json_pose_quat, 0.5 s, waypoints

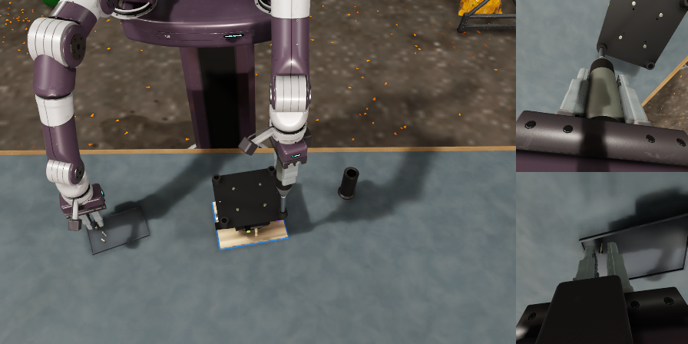R 504 -298 31, 0 0 -100, -29 96 0, 17. L 538 181 279, 2 0 -100, -95 -30 -2, 35. Base. Camera 1145 117 1101, -59 1 -81, 2 100 -1
{"right": {"position": [0.504, -0.298, 0.031], "rotation": [0.001, 0.145, -0.989, -0.002], "gripper": 0.017}, "left": {"position": [0.538, 0.181, 0.279], "rotation": [0.005, -0.807, 0.591, -0.008], "gripper": 0.035}, "base": [0.000, 0.000, 0.000]}

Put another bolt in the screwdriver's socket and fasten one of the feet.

{"right": {"position": [0.504, -0.297, 0.031]}, "left": {"position": [0.538, 0.181, 0.275], "rotation": [0.006, -0.807, 0.591, -0.010], "gripper": 0.026}}
